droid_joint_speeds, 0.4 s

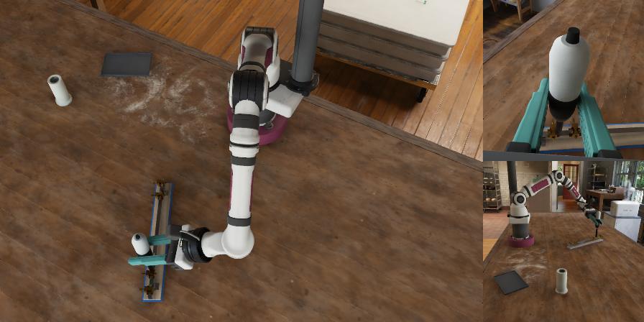R joints -23 57 79 -94 84 -71, 525 -10 895, 33 -82 -46, -93 -38 0, 30. Camera 763 382 1848, -48 -27 -84, -49 87 -1

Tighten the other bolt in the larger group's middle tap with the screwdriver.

[0.00, 0.00, 0.00, 0.00, 0.00, 0.00, 1.00]
